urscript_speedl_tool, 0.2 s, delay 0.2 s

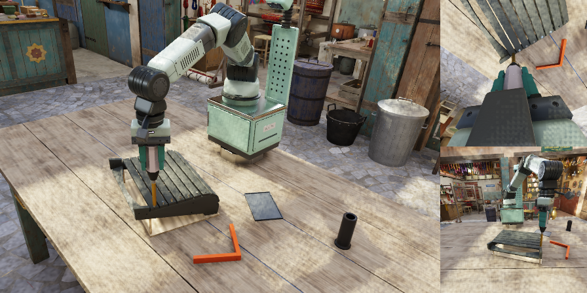R -158 466 769, -1 100 2, 99 1 15, 35. Camera 713, 2 47 88, 100 -5 0

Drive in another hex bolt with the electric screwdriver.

speedl(in_tool([0.009, 0.041, -0.005, 0.03, 0.02, -0.60]), a=5)
rq_move(255)
